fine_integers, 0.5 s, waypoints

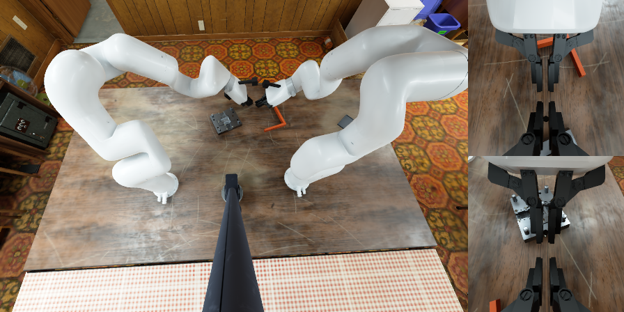R 439 -169 129, 0 77 -64, 100 0 1, 8. L 438 -102 145, -1 -64 -77, -100 1 1, 6. Camera -104 -3 782, 36 -2 -93, -5 -100 0
43857,-16875,12859,-16991,-17084,-8011,801,43812,-10199,14513,18104,-18252,6452,585

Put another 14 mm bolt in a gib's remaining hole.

44205,-26087,14800,-15083,-20216,-8873,1687,44691,-4278,11905,14987,-19940,3865,22
